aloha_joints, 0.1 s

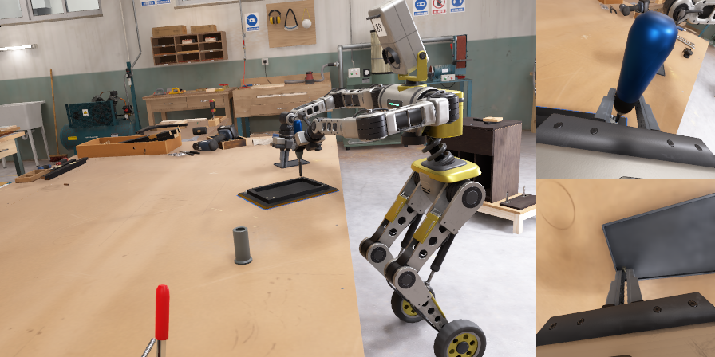R joints 80 77 -91 95 -95 69 99, 447 -431 17, 18 3 -98, -97 -17 -18, 7. L joints 87 18 -95 99 -103 24 10, 444 -160 143, 20 -85 -49, -97 -23 0, 34. Torso joints 299. Base. Camera 937 1622 521, -19 -95 -26, -97 22 -8
[1.514, 0.315, -1.655, 1.724, -1.797, 0.426, 0.175, 0.31, 1.395, 1.341, -1.590, 1.658, -1.656, 1.206, 1.724, 0.06, 0.299, 0.000, 0.000, 0.000]

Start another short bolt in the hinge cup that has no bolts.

[1.503, 0.318, -1.658, 1.726, -1.813, 0.420, 0.179, 0.22, 1.392, 1.352, -1.590, 1.667, -1.657, 1.203, 1.724, 0.08, 0.299, 0.000, 0.000, 0.000]
